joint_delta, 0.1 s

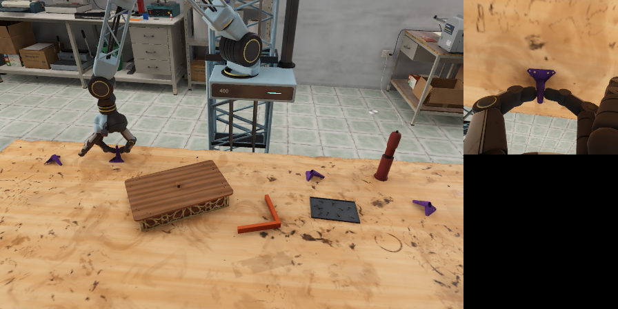R joints 44 40 -13 119 22 23 9, 383 -457 27, 0 0 -100, 12 -99 0, 11, tips 0 -19 158, 30 125 157, 0 15 161, -30 125 157. Torso joints 480. Camera 1359 60 702, -83 -6 -56, -8 100 2

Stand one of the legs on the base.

R500500500500500500500499t500500499i500499500m500498498r500499500
